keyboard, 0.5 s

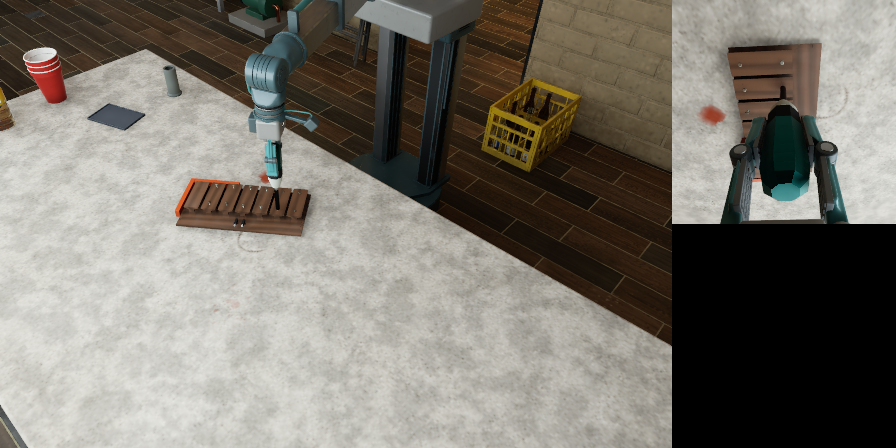R -145 775 1039, -1 100 -2, -13 -2 -99, 33. Base. Camera 936, 0 68 73, 100 0 0

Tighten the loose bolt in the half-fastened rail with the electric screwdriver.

> x18
